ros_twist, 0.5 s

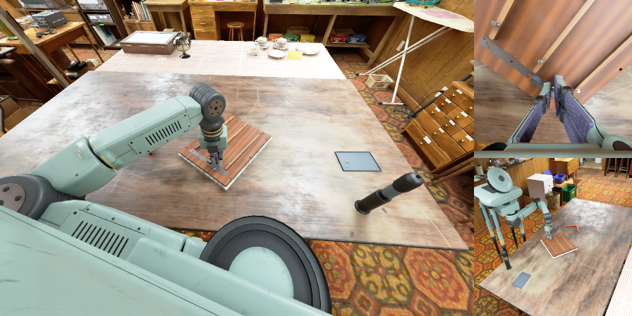R 528 203 810, 0 0 -100, 36 -93 0, 5. Base. Head 19 53. Camera 226 24 1285, 56 19 -80, 32 -95 0

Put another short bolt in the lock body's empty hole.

twist: {linear: {x: 0.001, y: 0.003, z: -0.012}, angular: {x: 0.01, y: 0.04, z: 0.00}}
gripper: {position: 0.000}
cmd_vel: {linear: {x: 0.000, y: 0.000}, angular: {z: 0.000}}
head: {pan: 0.00, tilt: 0.00}
